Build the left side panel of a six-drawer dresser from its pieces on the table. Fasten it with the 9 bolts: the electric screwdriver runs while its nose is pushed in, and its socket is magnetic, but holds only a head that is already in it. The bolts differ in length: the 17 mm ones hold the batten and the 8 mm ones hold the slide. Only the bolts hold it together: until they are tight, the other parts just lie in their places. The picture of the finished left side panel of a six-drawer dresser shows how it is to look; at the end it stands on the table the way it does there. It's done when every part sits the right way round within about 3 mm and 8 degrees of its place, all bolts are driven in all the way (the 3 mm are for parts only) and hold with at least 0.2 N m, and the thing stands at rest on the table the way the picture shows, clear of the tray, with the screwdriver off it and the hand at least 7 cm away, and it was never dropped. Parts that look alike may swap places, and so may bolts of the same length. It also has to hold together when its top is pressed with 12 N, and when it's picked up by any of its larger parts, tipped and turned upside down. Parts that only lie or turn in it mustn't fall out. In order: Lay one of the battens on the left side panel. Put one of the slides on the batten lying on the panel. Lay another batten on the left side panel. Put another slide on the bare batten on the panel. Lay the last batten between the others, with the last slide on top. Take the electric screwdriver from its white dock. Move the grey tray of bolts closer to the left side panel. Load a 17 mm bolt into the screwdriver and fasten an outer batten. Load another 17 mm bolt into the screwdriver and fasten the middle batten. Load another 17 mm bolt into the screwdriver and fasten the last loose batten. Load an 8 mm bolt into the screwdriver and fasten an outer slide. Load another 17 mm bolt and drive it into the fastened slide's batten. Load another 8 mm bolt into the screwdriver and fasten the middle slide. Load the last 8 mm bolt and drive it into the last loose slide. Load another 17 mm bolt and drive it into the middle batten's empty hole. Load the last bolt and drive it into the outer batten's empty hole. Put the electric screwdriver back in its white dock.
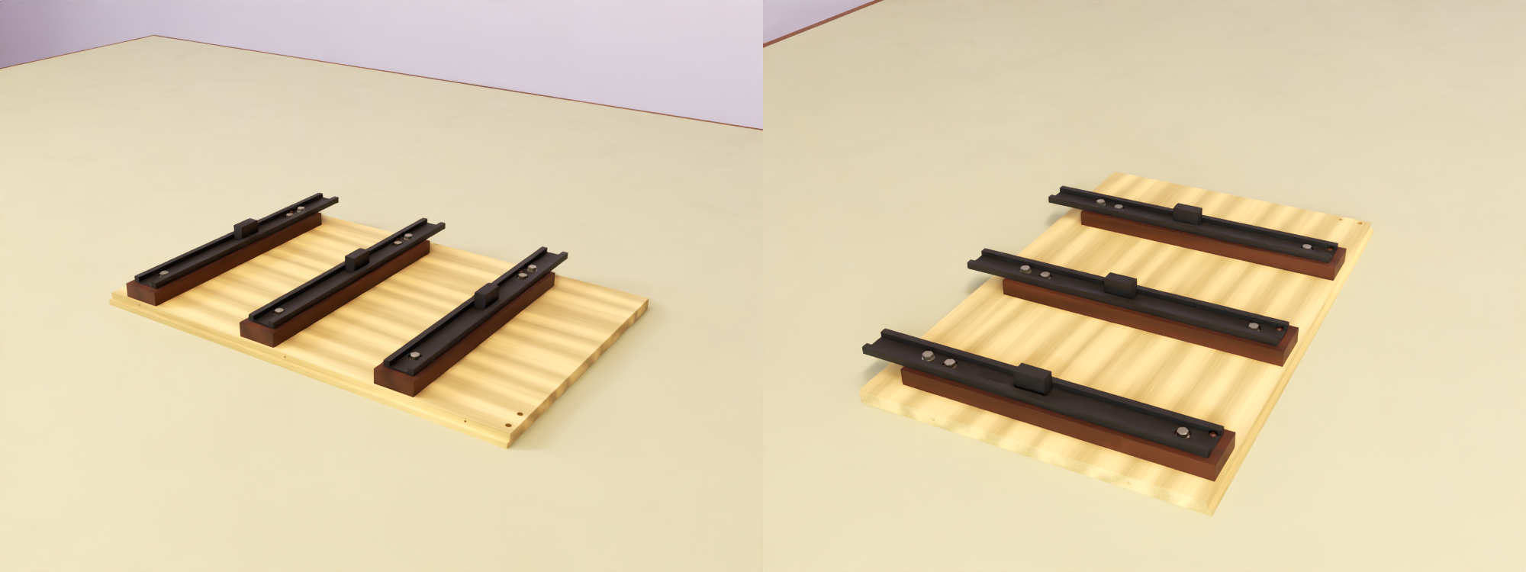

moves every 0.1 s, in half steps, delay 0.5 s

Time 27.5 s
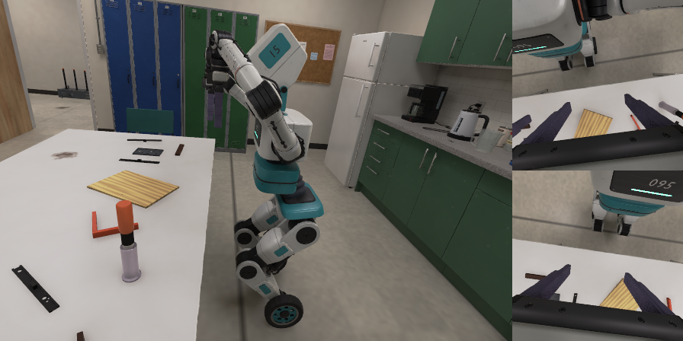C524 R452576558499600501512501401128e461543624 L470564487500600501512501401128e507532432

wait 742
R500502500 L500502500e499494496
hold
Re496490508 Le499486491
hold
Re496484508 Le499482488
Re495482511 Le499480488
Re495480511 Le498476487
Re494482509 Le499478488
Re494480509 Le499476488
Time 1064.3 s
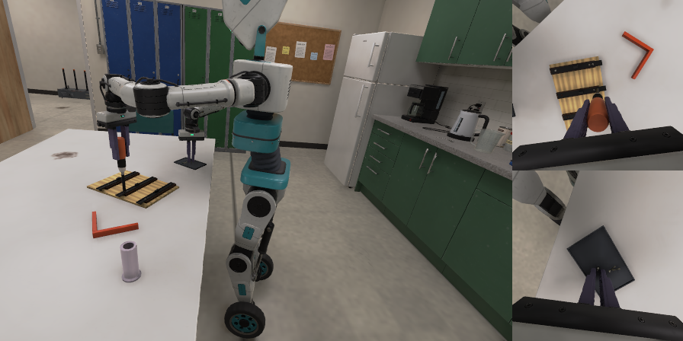C524 R423648588500600500407500462010e471565644 L380606482499600500461500408035e433538427

hold
hold
hold
hold
hold
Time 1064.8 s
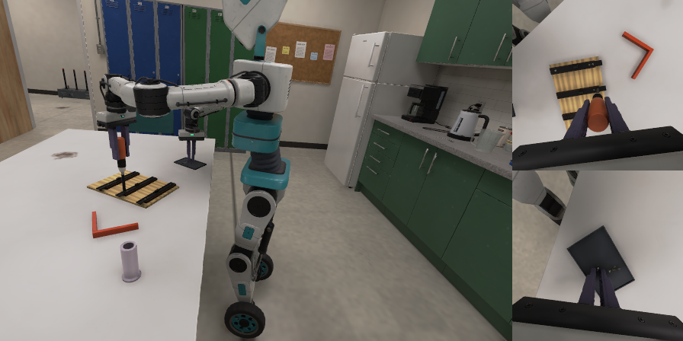C524 R423648588500600500407500462010e471565644 L380606482499600500461500408035e433538427

hold
hold
hold
hold
hold
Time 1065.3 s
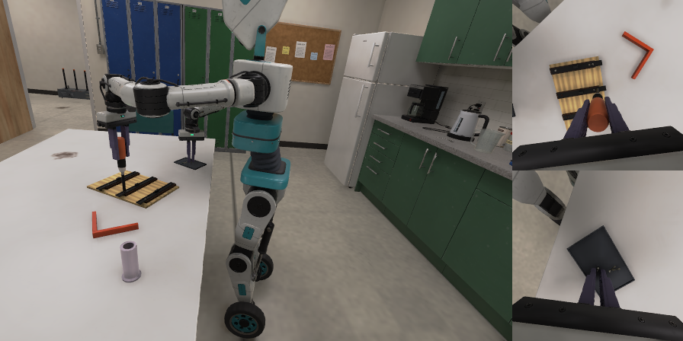C524 R423648588500600500407500462010e471565644 L380606482499600500461500408035e433538427

hold
hold
hold
hold
hold
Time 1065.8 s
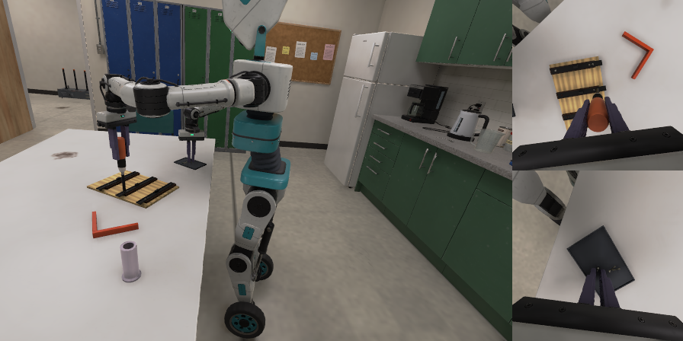C524 R423648588500600500407500462010e471565644 L380606482499600500461500408035e433538427

hold
hold
hold
hold
hold
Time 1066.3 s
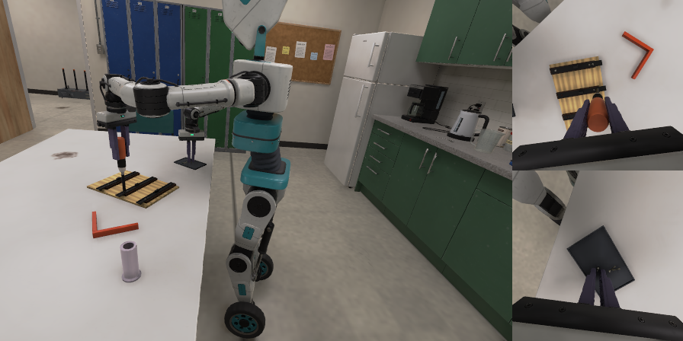C524 R423648588500600500407500462010e471565644 L380606482499600500461500408035e433538427

hold
hold
hold
hold
hold
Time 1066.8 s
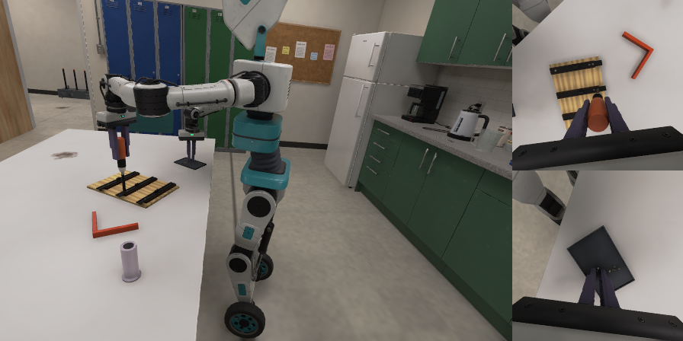C524 R423648588500600500407500462010e471565644 L380606482499600500461500408035e433538427

hold
hold
hold
hold
hold
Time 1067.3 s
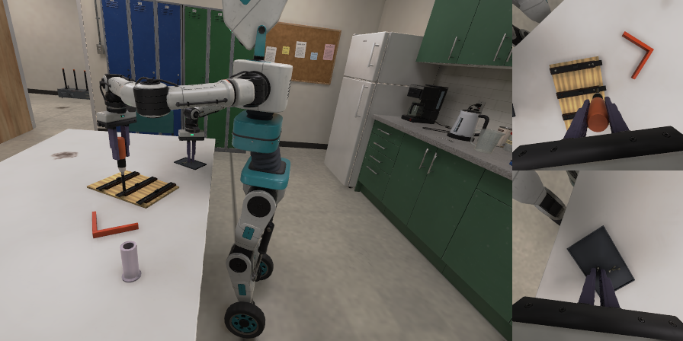C524 R423648588500600500407500462010e471565644 L380606482499600500461500408035e433538427

hold
hold
hold
hold
hold
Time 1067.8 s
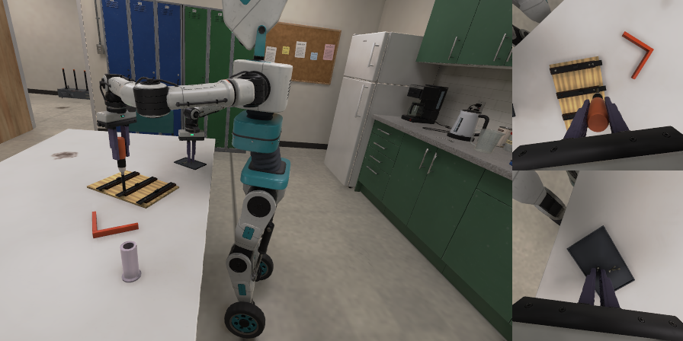C524 R423648588500600500407500462010e471565644 L380606482499600500461500408035e433538427

hold
hold
hold
hold
hold
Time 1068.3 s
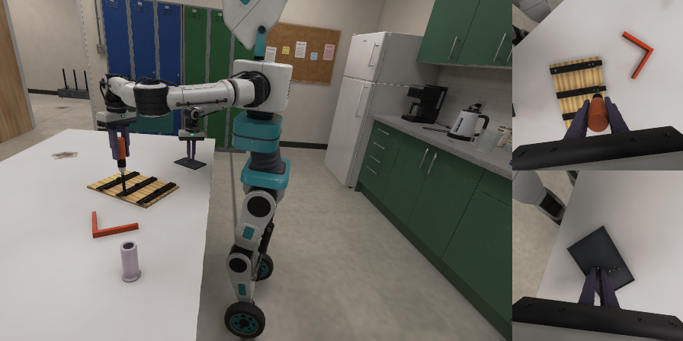C524 R423648588500600500407500462010e471565644 L380606482499600500461500408035e433538427

hold
hold
hold
hold
hold
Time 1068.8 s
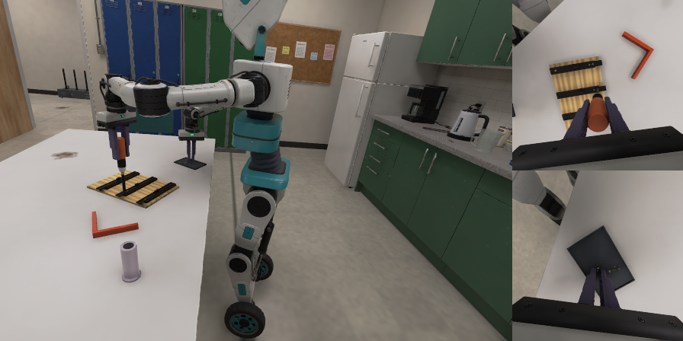C524 R423648588500600500407500462010e471565644 L380606482499600500461500408035e433538427

hold
hold
hold
L503500501
hold
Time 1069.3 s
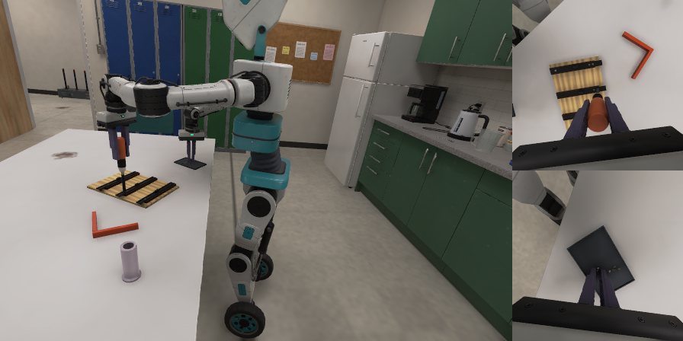C524 R423648588500600500407500462010e471565644 L380606482499600500461500408035e433538427

L503498501
L503498501
L503498501
L501500502
L498502501
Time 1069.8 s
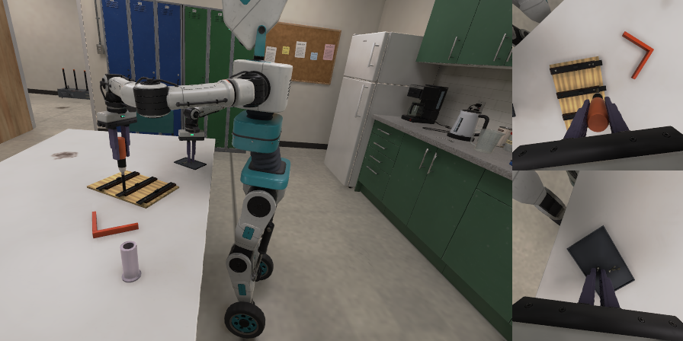C524 R423648588500600500407500462010e471565644 L381606482499600500461500408035e433538427

L496502501
L496502501
L496502501
hold
hold
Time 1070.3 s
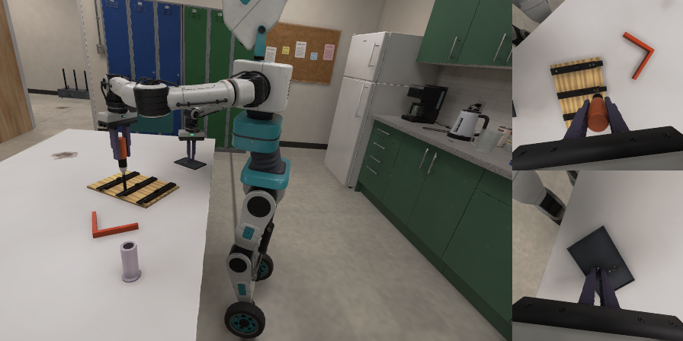C524 R423648588500600500407500462010e471565644 L381606482499600500461500408035e433538427

hold
hold
hold
hold
hold
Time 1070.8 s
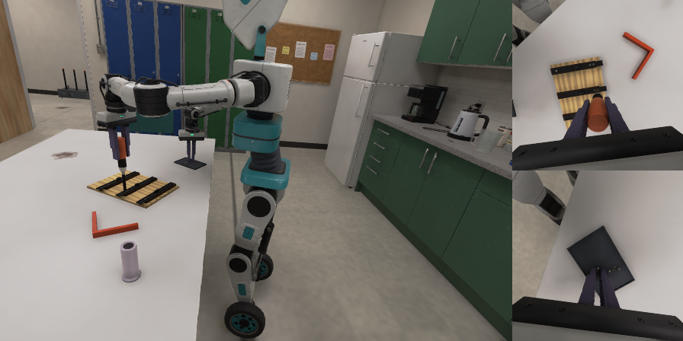C524 R423648588500600500407500462010e471565644 L381606482500600501462500408035e433538427

hold
hold
hold
hold
hold
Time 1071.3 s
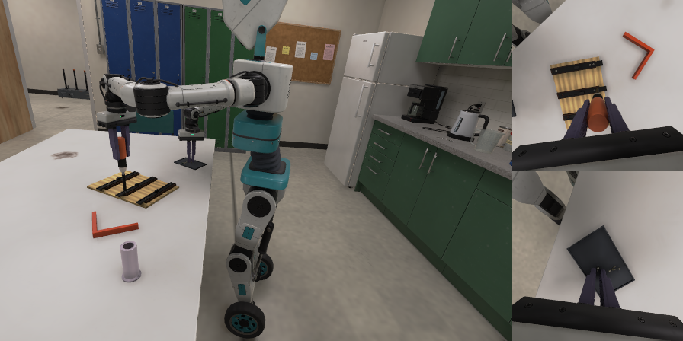C524 R423648588500600500407500462010e471565644 L381606482500600501461500408035e433538428

hold
hold
hold
hold
hold
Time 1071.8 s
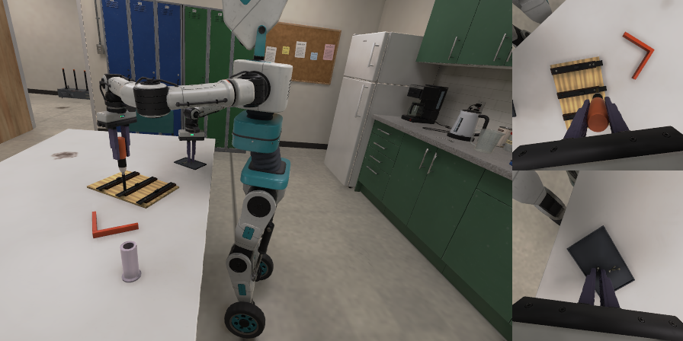C524 R423648588500600500407500462010e471565644 L381606482500600501461500408035e433538428

hold
hold
hold
hold
hold
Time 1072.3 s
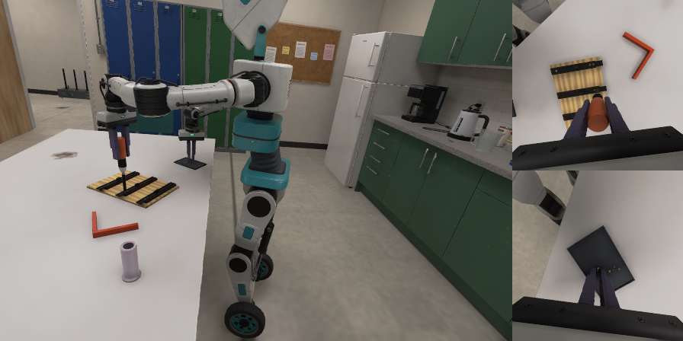C524 R423648588500600500407500462010e471565644 L381606482500600501461500408035e433538428

hold
hold
hold
hold
hold
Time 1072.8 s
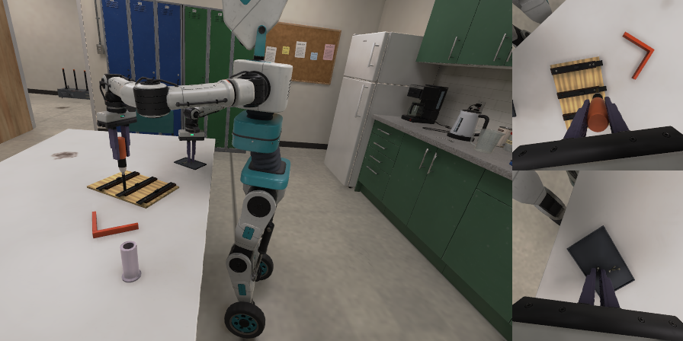C524 R423648588500600500407500462010e471565644 L381606482500600501461500408035e433538428

hold
hold
hold
hold
hold
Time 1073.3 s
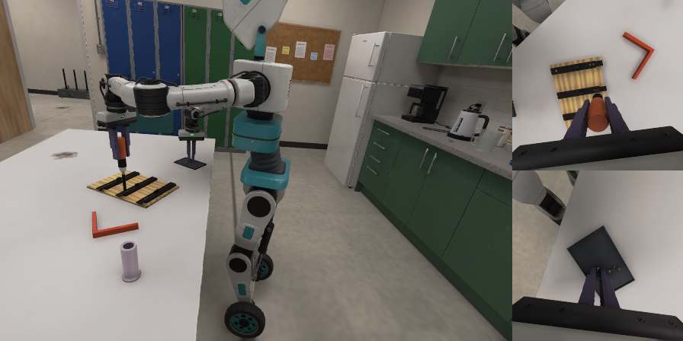C524 R423648588500600500407500462010e471565644 L381606482500600501461500408035e433538428

hold
hold
hold
hold
hold
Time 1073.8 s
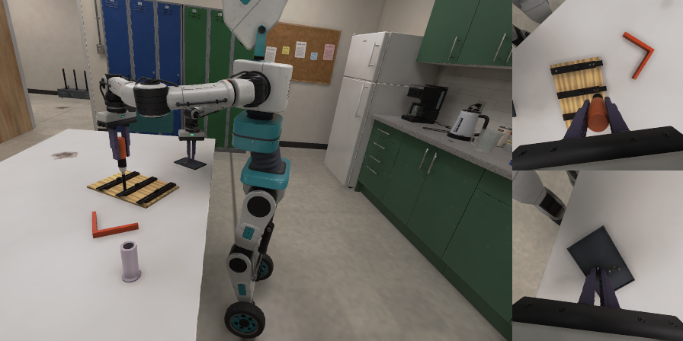C524 R423648588500600500407500462010e471565644 L381606482500600500461500408035e433538428

hold
hold
hold
hold
hold
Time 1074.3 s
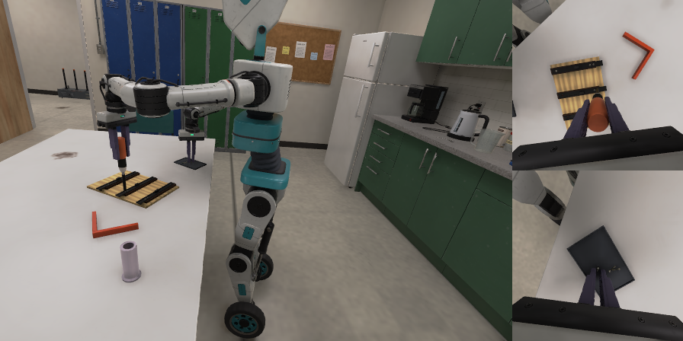C524 R423648588500600500407500462010e471565644 L381606482500600500461500408035e433538428

hold
hold
hold
hold
hold
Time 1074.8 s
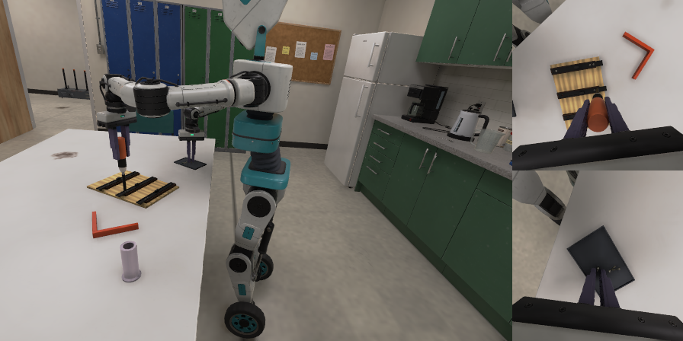C524 R423648588500600500407500462010e471565644 L381606482500600500461500408035e433538428

hold
hold
hold
hold
hold
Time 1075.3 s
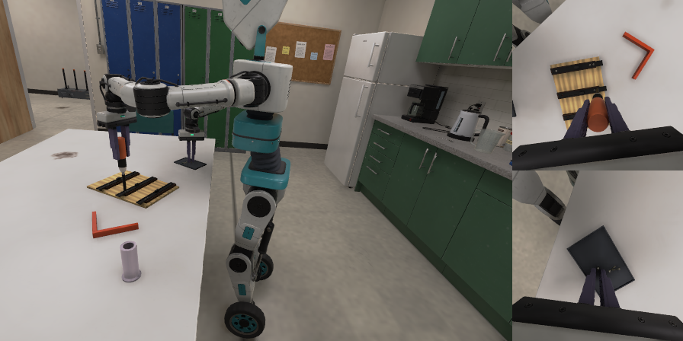C524 R423648588500600500407500462010e471565644 L381606482500600500461500408035e433538428

hold
hold
hold
hold
hold
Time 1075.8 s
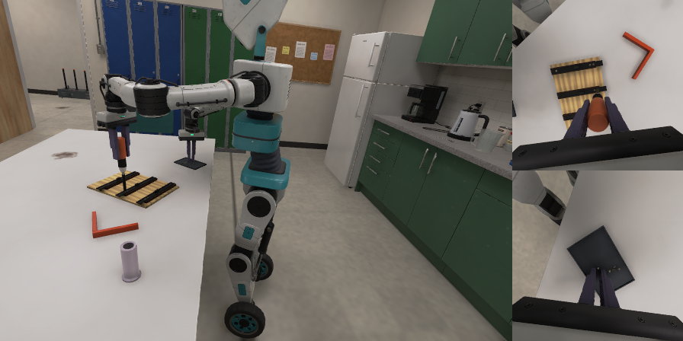C524 R423648588500600500407500462010e471565644 L381606482500600500461500408035e433538428

hold
hold
hold
hold
hold
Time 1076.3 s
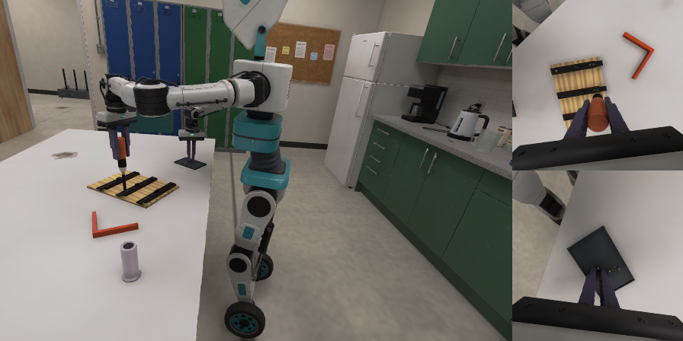C524 R423648588500600500407500462010e471565644 L381606482500600500461500408035e433538428

hold
hold
hold
hold
hold
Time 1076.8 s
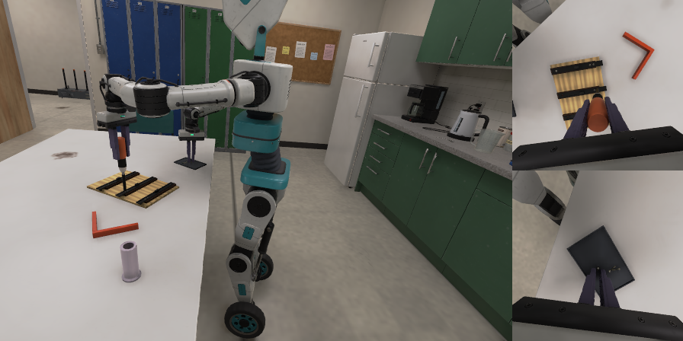C524 R423648588500600500407500462010e471565644 L381606482500600500461500408035e433538428

hold
hold
hold
hold
hold
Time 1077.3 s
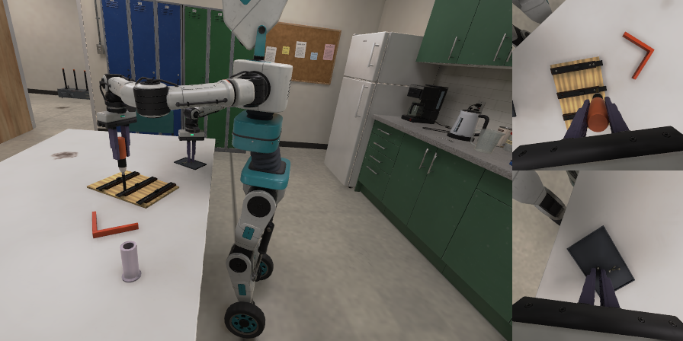C524 R423648588500600500407500462010e471565644 L381606482500600500461500408035e433538428

hold
hold
hold
hold
hold
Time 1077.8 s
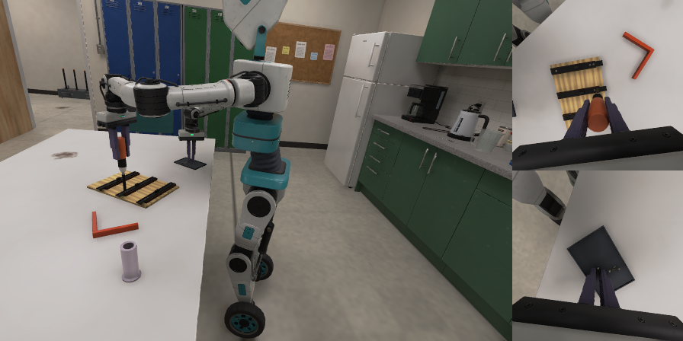C524 R423648588500600500407500462010e471565644 L381606482500600500461500408035e433538428

hold
hold
hold
hold
hold
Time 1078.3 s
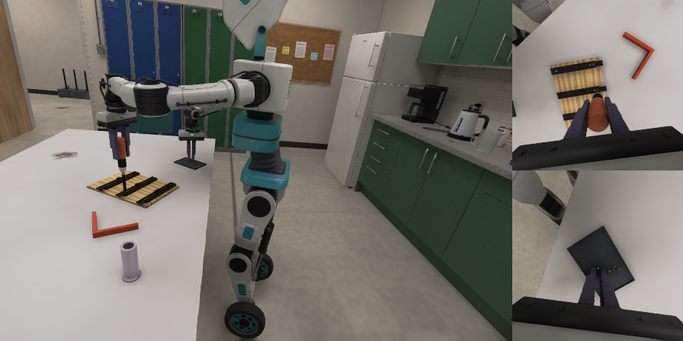C524 R423648588500600500407500462010e471565644 L381606482500600500461500408035e433538428

hold
hold
hold
hold
hold
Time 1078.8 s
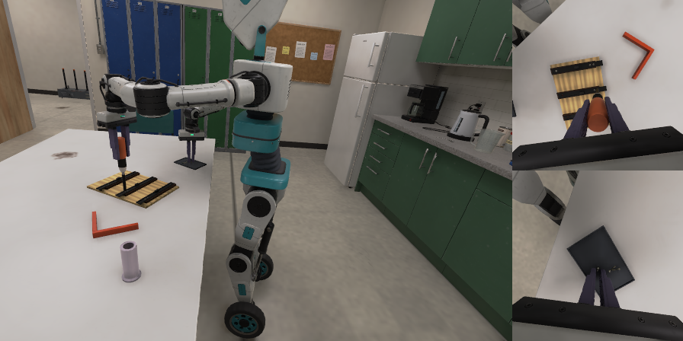C524 R423648588500600500407500462010e471565644 L381606482500600500461500408035e433538428

hold
hold
hold
hold
hold
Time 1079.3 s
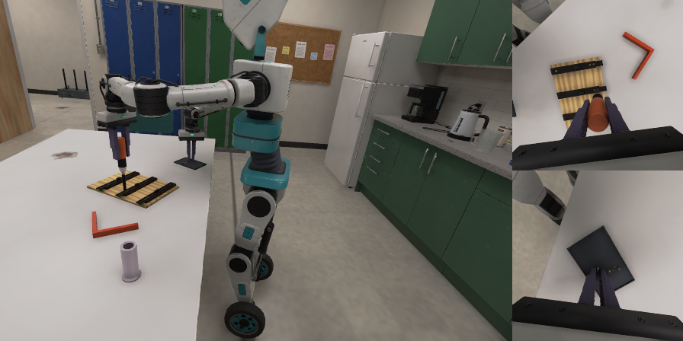C524 R423648588500600500407500462010e471565644 L381606482500600500461500408035e433538428

hold
hold
hold
hold
hold
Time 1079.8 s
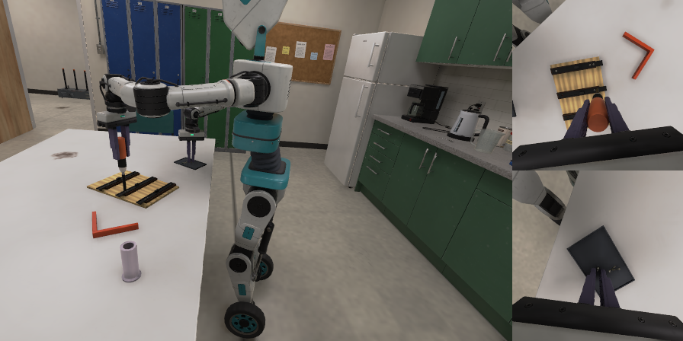C524 R423648588500600500407500462010e471565644 L381606482500600500461500408035e433538428

hold
hold
hold
hold
hold
